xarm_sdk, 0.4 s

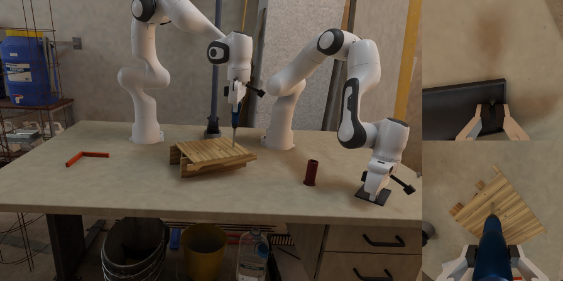R 387 82 275, 0 1 -100, 96 -26 0, 36. L 603 583 17, 11 -11 -99, 70 -70 15, 7. Camera 1474 -35 515, -94 2 -33, 0 100 5
right.set_servo_cartesian([386.5, 81.7, 275.4, -179.9, -0.5, 74.8])
right.set_gripper_position(385)
left.set_servo_cartesian([603.1, 583.1, 17.2, 171.2, 0.0, 45.0])
left.set_gripper_position(70)

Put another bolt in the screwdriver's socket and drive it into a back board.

right.set_servo_cartesian([386.9, 83.0, 276.2, -179.7, -0.2, 74.9])
right.set_gripper_position(286)
left.set_servo_cartesian([601.0, 585.9, 16.6, 171.8, 0.0, 45.0])
left.set_gripper_position(88)
